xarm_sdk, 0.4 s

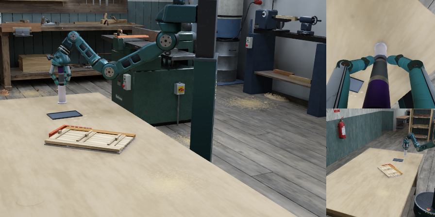R 639 20 117, 0 0 -100, -80 -60 0, 34, tips 0 -24 152, 22 13 153, -23 13 153. Base. Camera -239 2198 593, 14 -96 -26, -99 -16 3
arm.set_servo_cartesian([638.7, 20.1, 117.5, -179.9, 0.0, -53.4])
arm.set_gripper_position(195)
arm.move_thumb(0.0, -24.4, 152.5)
arm.move_index(22.0, 12.7, 152.6)
arm.move_middle(-22.6, 13.0, 152.6)
base.move(0.0, 0.0, 0.0)

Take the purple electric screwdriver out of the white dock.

arm.set_servo_cartesian([638.8, 20.1, 114.2, -180.0, 0.1, -53.5])
arm.set_gripper_position(46)
arm.move_thumb(0.0, 1.5, 139.4)
arm.move_index(-9.9, -5.8, 132.8)
arm.move_middle(8.6, -4.9, 133.4)
